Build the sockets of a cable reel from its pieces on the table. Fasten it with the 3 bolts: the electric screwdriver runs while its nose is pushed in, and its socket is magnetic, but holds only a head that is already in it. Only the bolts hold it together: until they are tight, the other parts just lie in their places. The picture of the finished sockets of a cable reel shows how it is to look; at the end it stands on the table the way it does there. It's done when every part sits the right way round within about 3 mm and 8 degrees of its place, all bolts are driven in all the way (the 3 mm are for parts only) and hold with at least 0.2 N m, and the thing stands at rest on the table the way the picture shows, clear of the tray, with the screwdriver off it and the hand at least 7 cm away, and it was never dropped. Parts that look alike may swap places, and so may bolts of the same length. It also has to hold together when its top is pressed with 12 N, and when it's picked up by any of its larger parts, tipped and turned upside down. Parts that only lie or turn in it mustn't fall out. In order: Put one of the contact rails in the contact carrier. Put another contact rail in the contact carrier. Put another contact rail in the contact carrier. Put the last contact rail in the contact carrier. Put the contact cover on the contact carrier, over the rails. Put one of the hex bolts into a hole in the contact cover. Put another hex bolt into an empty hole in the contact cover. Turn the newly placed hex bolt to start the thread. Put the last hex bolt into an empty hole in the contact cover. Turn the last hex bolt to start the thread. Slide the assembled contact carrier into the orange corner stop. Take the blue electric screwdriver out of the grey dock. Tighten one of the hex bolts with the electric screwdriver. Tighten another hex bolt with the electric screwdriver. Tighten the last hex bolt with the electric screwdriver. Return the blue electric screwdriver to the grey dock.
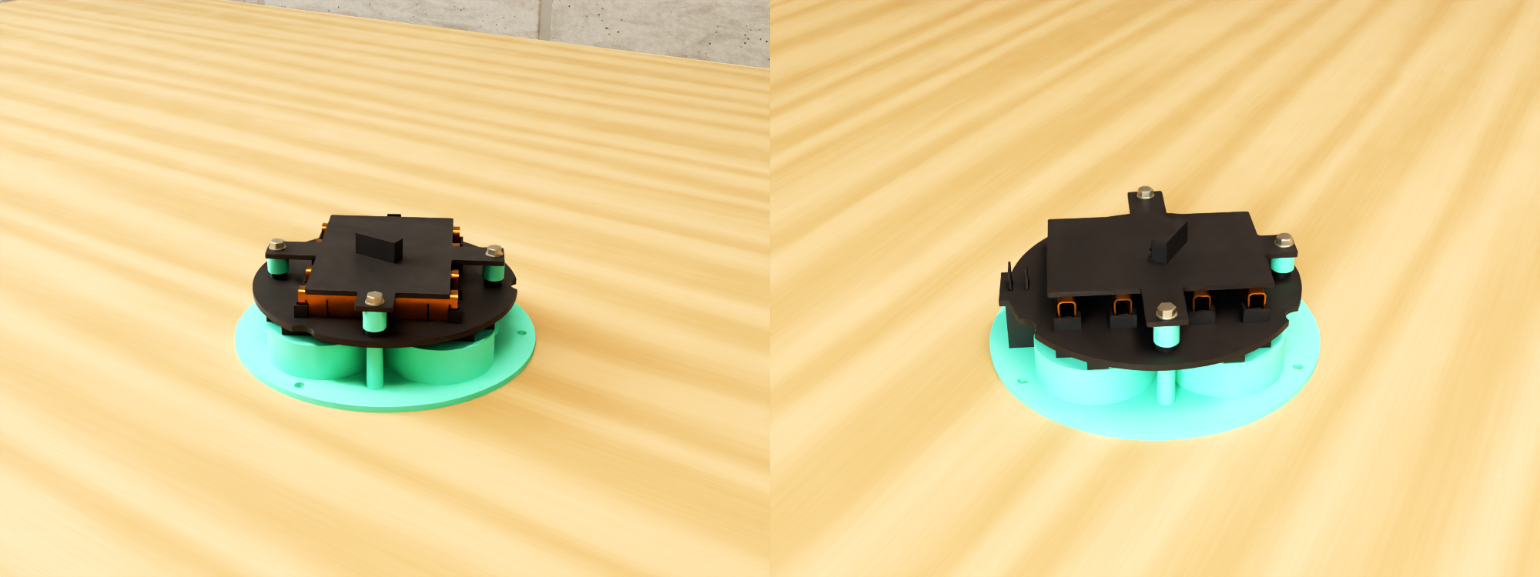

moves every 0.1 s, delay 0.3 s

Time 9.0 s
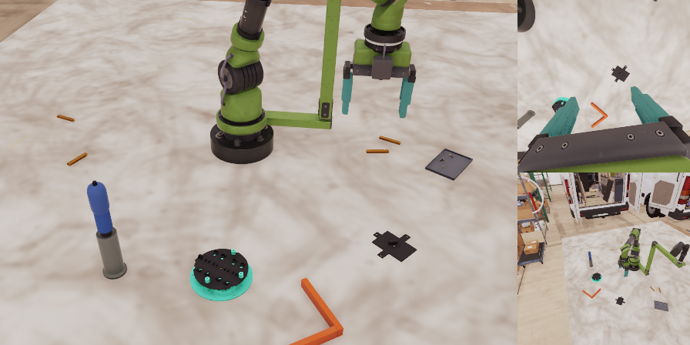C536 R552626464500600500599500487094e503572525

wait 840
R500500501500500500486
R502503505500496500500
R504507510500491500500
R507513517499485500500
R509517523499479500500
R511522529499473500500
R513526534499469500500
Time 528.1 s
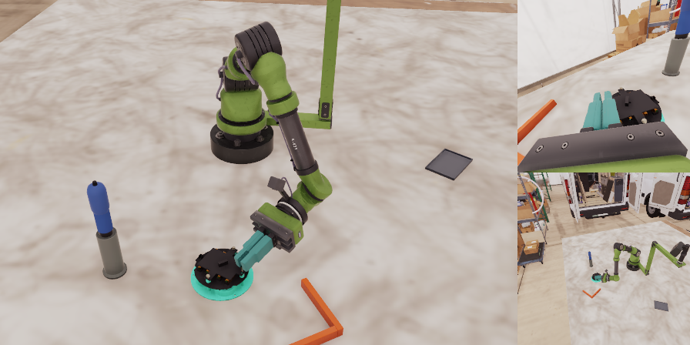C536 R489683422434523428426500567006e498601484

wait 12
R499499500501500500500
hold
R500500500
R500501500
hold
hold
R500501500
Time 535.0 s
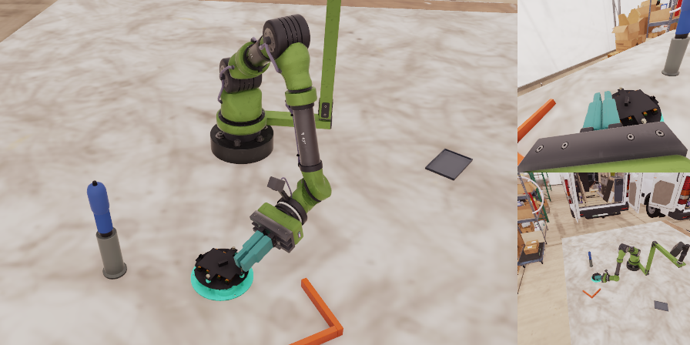C536 R489683422434523428426499567006e511599490

hold
R500499500
hold
R500500500
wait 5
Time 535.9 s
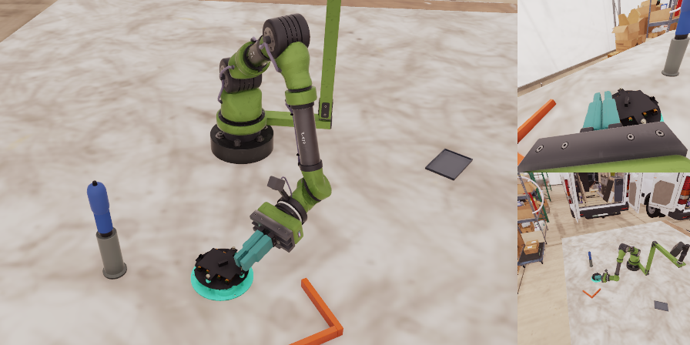C536 R489683422434523428426499567006e511598490

hold
hold
Re536501518
hold
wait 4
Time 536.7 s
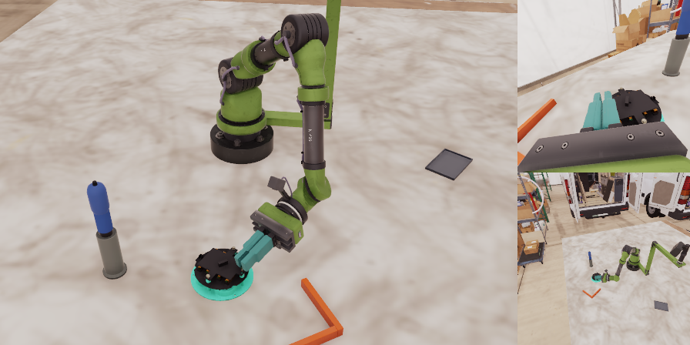C536 R489683422435523428426499567006e520599494

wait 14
R500499500
R500500500
hold
R500501500
R500501500
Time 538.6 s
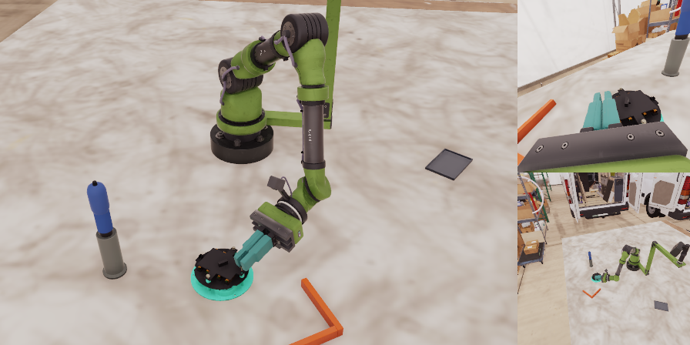C536 R489683422434523428426499567006e520599494

hold
R500500500
hold
R500499500
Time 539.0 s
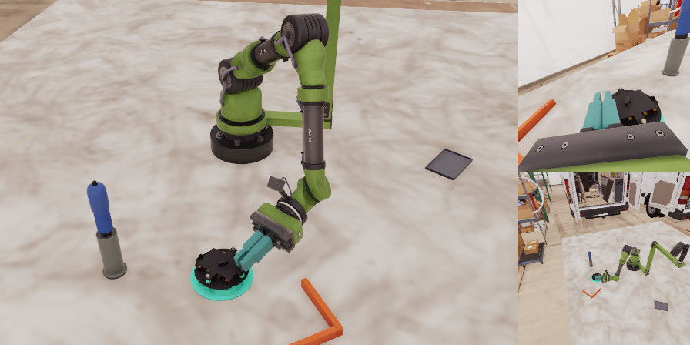C536 R489684422434523428426499567006e520599494

hold
hold
hold
R500499500
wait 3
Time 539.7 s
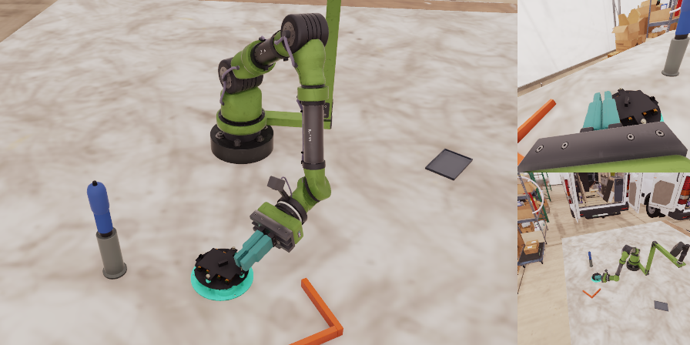C536 R489683422434523428426499567006e520599494

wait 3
R500499500
hold
R500500500
hold
Re521504511
hold
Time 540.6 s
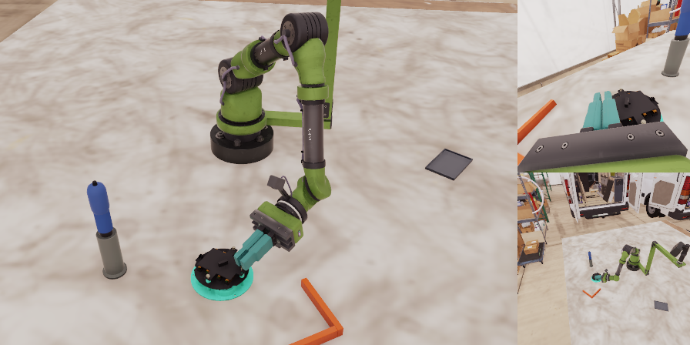C536 R489683422434523428426499567006e520598494

hold
hold
hold
hold
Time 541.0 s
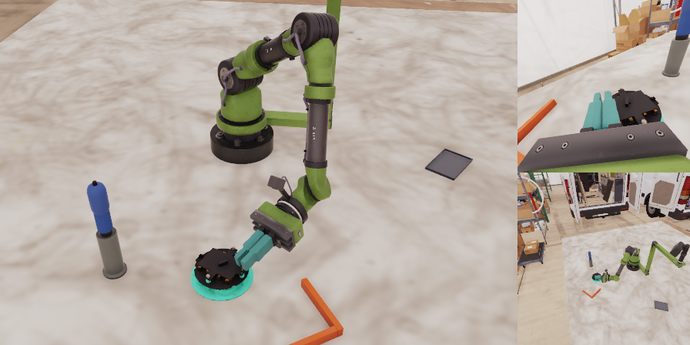C536 R489683422435523428426499567006e525599497

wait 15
R500499500499500500500
hold
R500501500
hold
hold
hold
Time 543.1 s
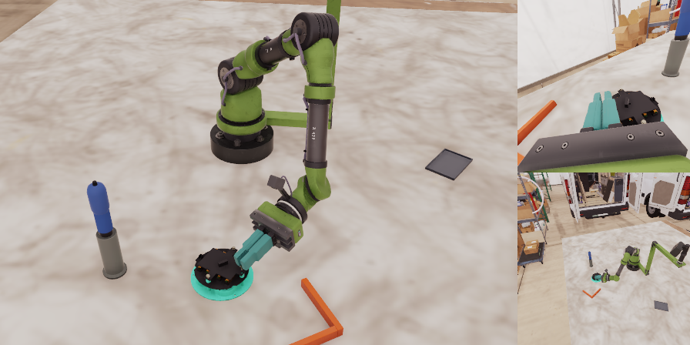C536 R489683422434523428426500567006e525599497

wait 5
R500499500
hold
hold
hold
hold
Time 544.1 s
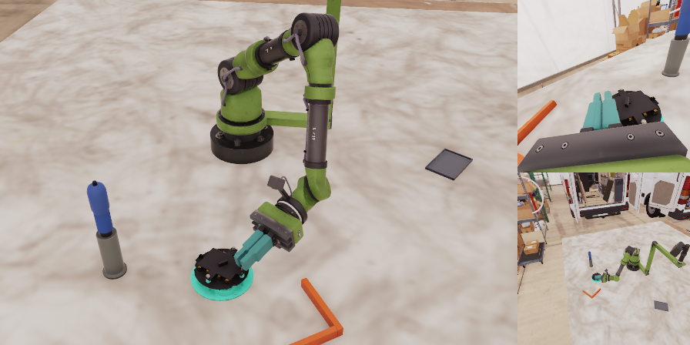C536 R489683422434523428426500567006e525600497

R500499500
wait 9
Re515504508
hold
hold
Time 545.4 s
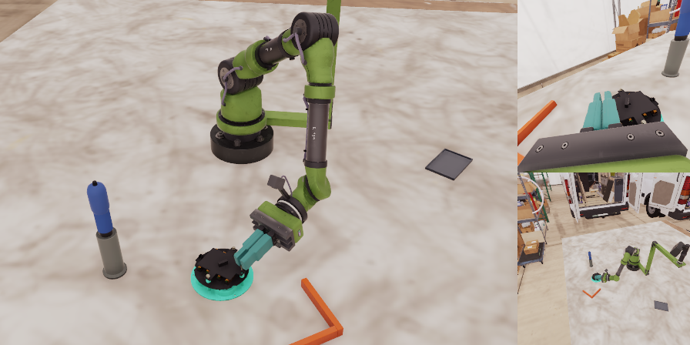C536 R489682422434523428426500567006e525599497

hold
hold
hold
hold
hold
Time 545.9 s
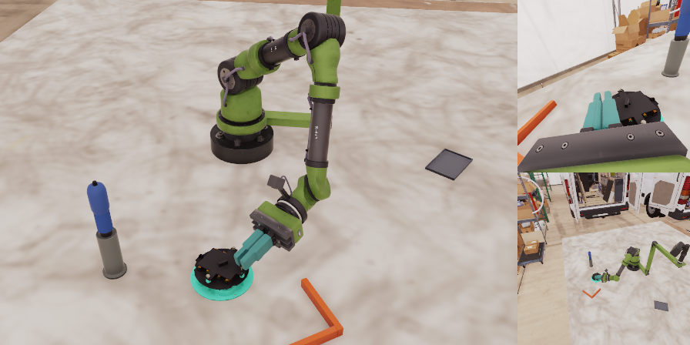C536 R489682422434523428426500567006e529601499

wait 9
R500499500501500500500
R500500500
hold
hold
R500501500
hold
hold
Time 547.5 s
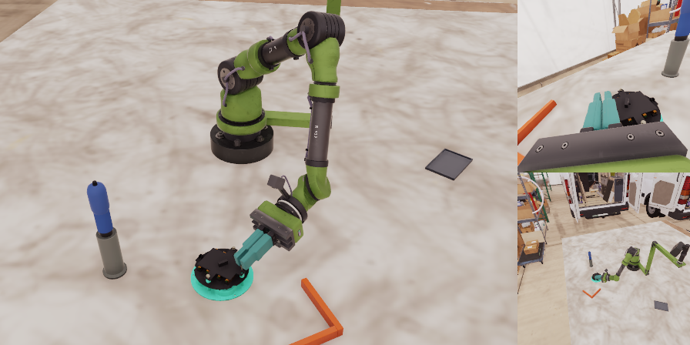C536 R489683422434524428426499567006e529600499

hold
hold
R500501500
hold
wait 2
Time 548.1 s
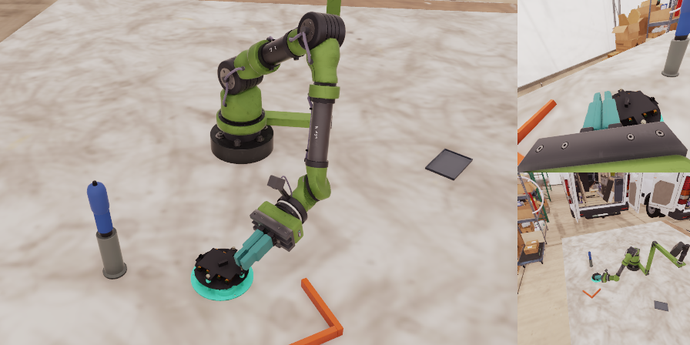C536 R489683422434523428426499567006e529600499

hold
hold
hold
R500499500
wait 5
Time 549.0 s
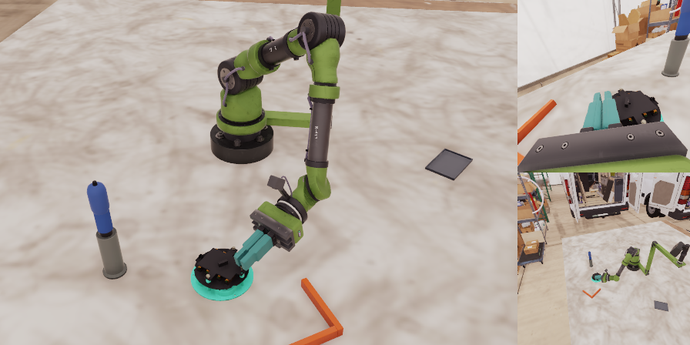C536 R489683422434523428426499567006e529600499

R500499500
hold
R500500500
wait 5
Re511504506
hold
hold
hold
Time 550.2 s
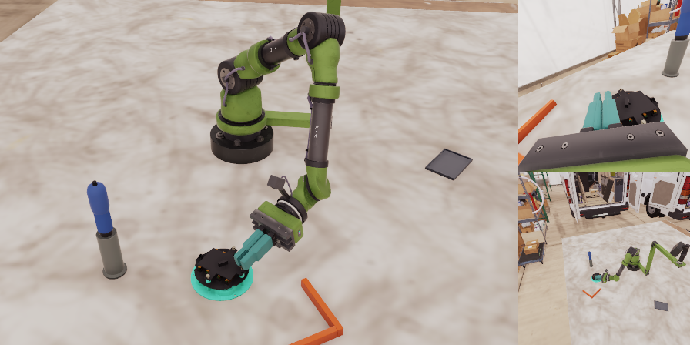C536 R489683422434523428426499567006e529600499

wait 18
R500501500
hold
hold
hold
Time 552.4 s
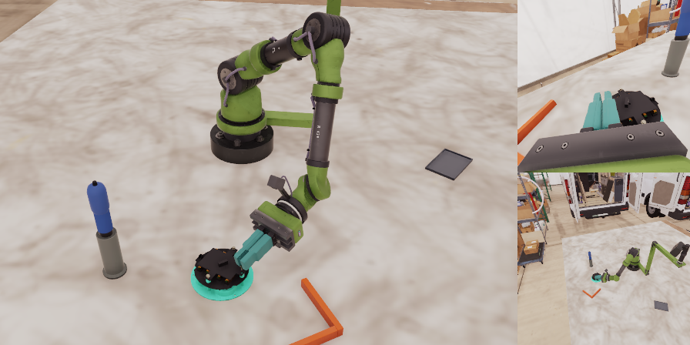C536 R489683422434523428426499567006e531601501

hold
R500501500
hold
R500500500
R500499500
hold
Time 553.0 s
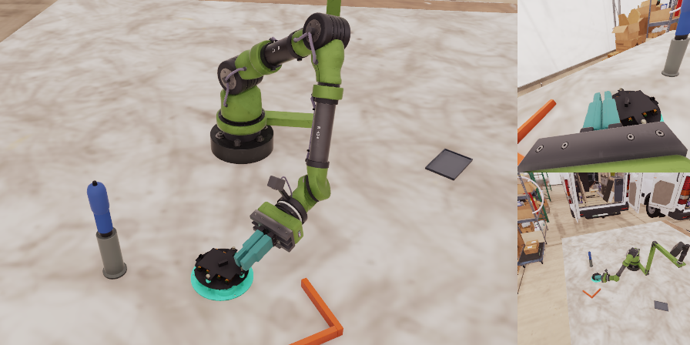C536 R489683422434523428426499567006e532602501

hold
hold
R500499500
hold
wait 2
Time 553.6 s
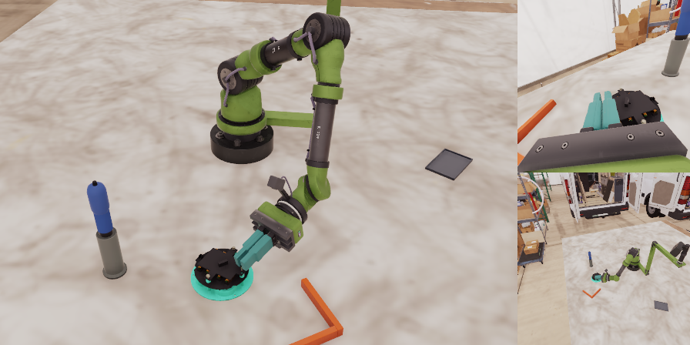C536 R489683422434523428426499567006e532602501

hold
hold
R500499500
hold
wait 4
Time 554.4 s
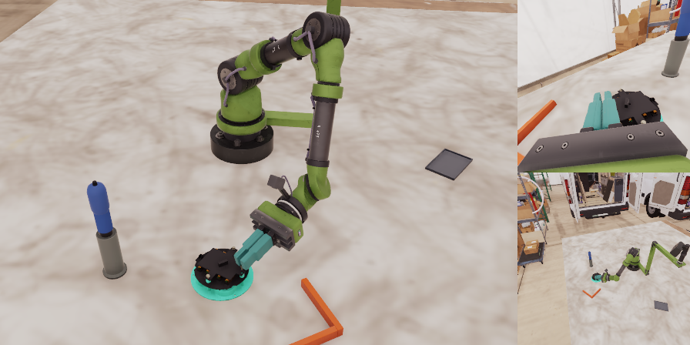C536 R489682422434523428426499567006e531601501

Re507503504
hold
hold
hold
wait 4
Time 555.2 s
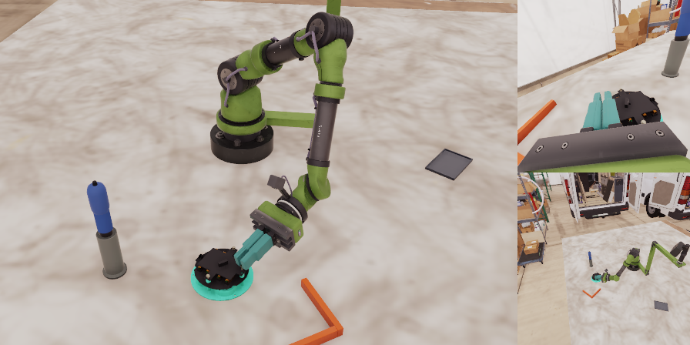C536 R489683422434523428426499567006e533602502

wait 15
R500501500
hold
hold
hold
hold
hold
hold
hold
R500501500
hold
R500500500
R500499500
hold
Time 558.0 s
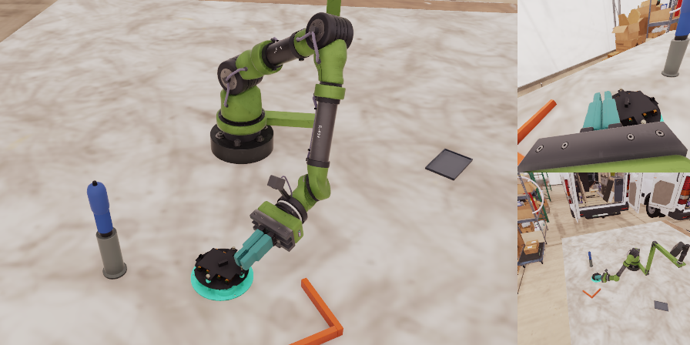C536 R489683422434523428426499567006e533602502

R500499500
hold
hold
hold
R500499500
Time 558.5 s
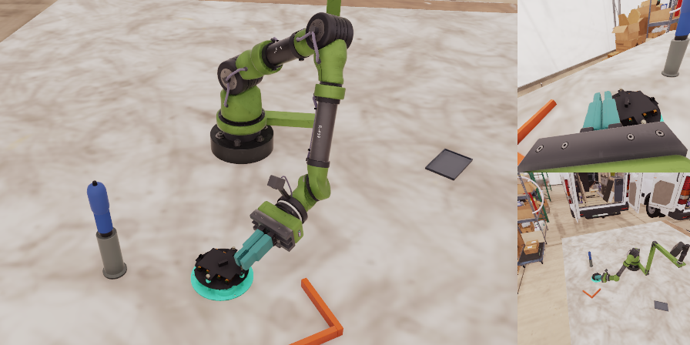C536 R489683422434523428426499567006e533602502

hold
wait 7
Re504502503
hold
hold
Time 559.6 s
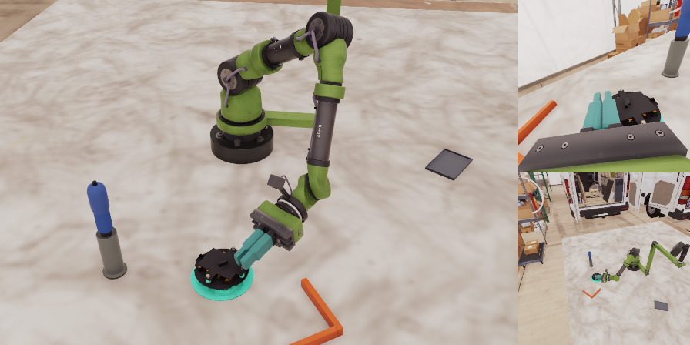C536 R489682422434523428426499567006e533602502

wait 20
R500501500
hold
hold
hold
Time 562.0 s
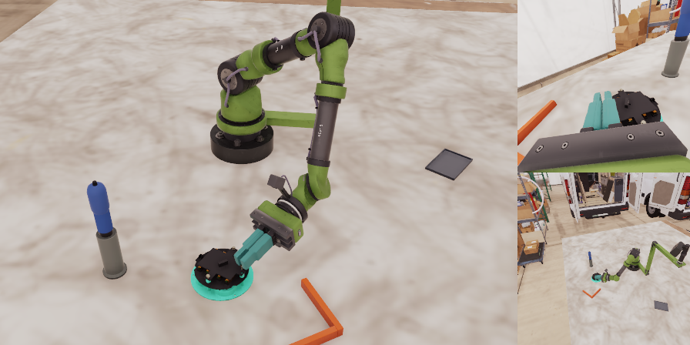C536 R489682422434523428426499567006e534602503

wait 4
R500501500
hold
R500499500
hold
hold
hold
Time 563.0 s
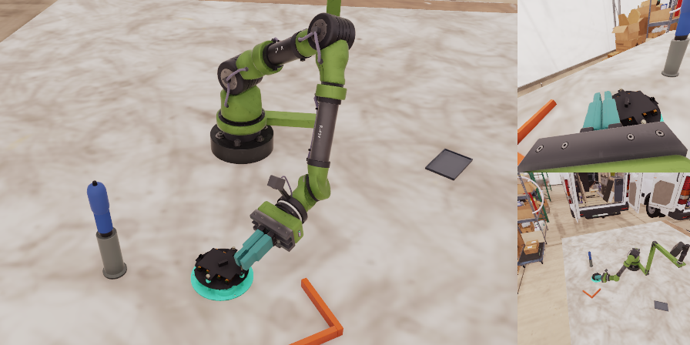C536 R489683422434523428426499567006e534603503

hold
hold
R500499500
hold
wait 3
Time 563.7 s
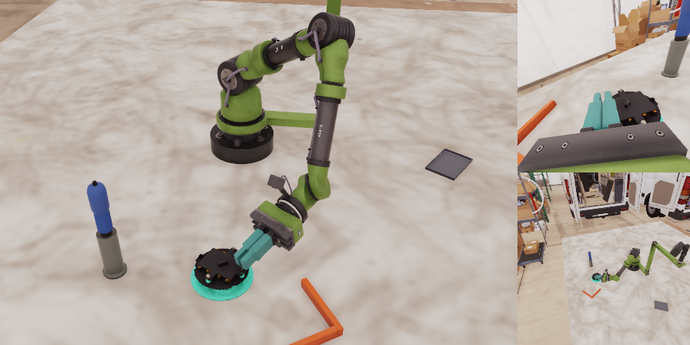C536 R489682422434523428426499567006e534602503

hold
hold
hold
hold
Re503501502
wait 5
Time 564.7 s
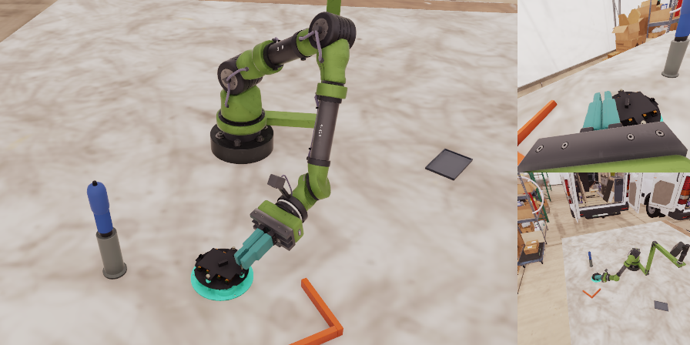C536 R489682422435524428426499567006e535603503

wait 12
R500499500
R500499500499500500500
R500500500
R500501500
R500501500
R500501500
hold
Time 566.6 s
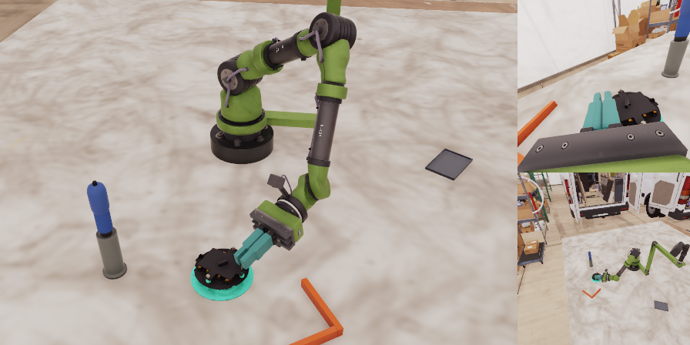C536 R489682422434523428426500567006e535603503

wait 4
R500501500
hold
hold
hold
R500499500
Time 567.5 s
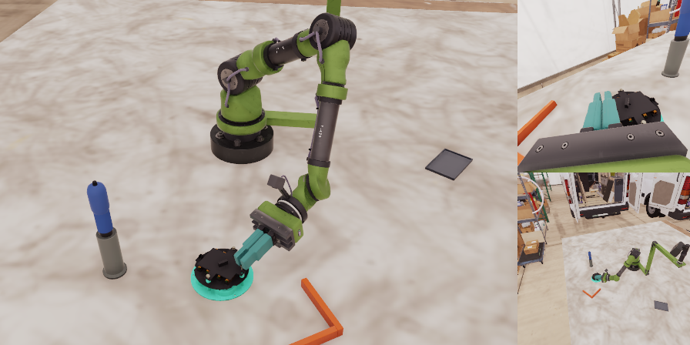C536 R489682422434523428426500567006e535603503

hold
hold
hold
R500499500
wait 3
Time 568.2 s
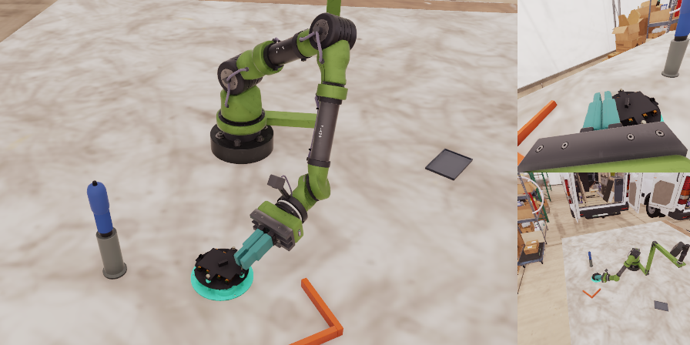C536 R489682422434523428426500567006e535603503

hold
hold
R500499500
hold
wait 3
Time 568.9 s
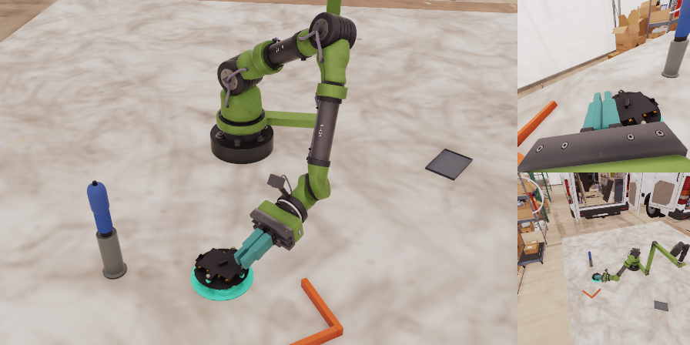C536 R489682422434523428426500567006e535603503

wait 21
R500501500
hold
R500501500
hold
hold
hold
hold
hold
hold
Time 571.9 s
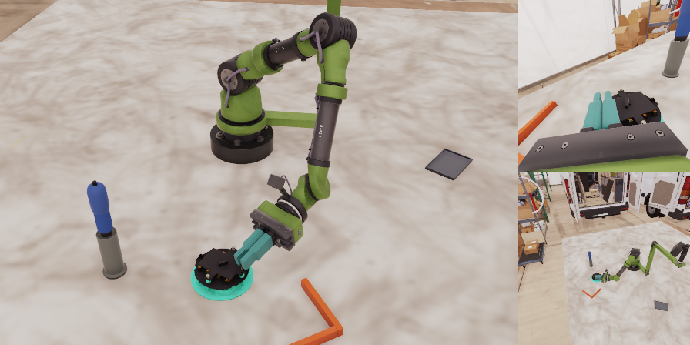C536 R489682422434523428426500567006e535603503

R500501500
hold
R500500500
hold
R500499500
hold
R500499500
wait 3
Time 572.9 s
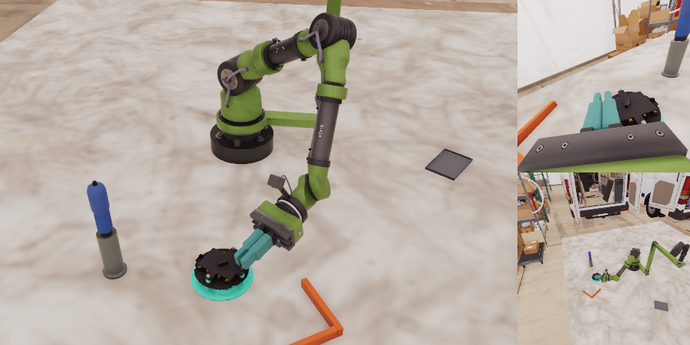C536 R489682422434523428426500567006e535603503

R500499500
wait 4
R500499500
hold
hold
hold
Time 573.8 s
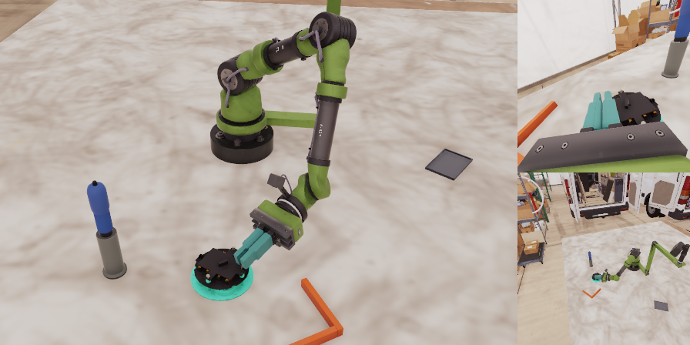C536 R489682422434523428426500567006e535603503

hold
Re504502502
hold
hold
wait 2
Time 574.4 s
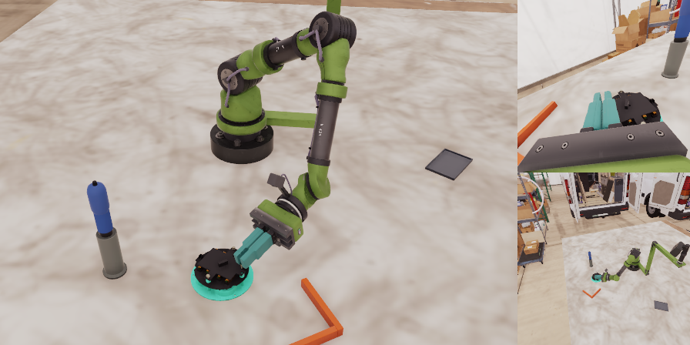C536 R489682422434523428426500567006e535603504

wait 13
R500500500500500499500
hold
hold
R500501500
hold
